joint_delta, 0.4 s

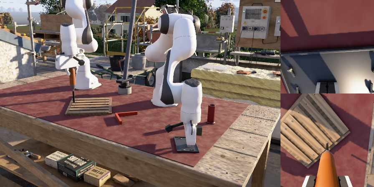R joints 15 2 22 134 3 43 -51, 469 -44 989, 0 6 -100, 100 -7 -1, 34. L joints -43 41 4 110 -6 29 -98, 536 750 775, 1 0 -100, -88 -47 -1, 2. Camera 1625 1195 1341, -80 -52 -28, -55 84 1

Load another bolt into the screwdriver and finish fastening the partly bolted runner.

R503501503491498508507490 L500496500502500502500498
